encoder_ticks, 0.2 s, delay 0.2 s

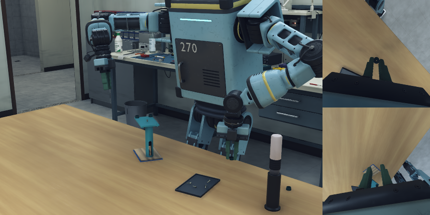R joints 99 63 -98 121 90 -73 -65, 383 -252 246, 4 20 -98, -85 -52 -14, 24. L joints 72 70 -108 125 -125 61 -84, 262 318 54, -1 -3 -100, -51 86 -2, 16. Torso joints 512. Base. Camera 1469 1200 650, -67 -69 -27, -72 70 -1
3169,2765,936,3419,3071,1223,1307,24,2869,2840,818,3470,629,2739,1089,16,512,0,0,2048

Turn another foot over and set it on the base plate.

3102,2788,999,3371,3249,1440,1104,24,2939,2874,906,3509,890,2716,1000,0,511,0,0,2048
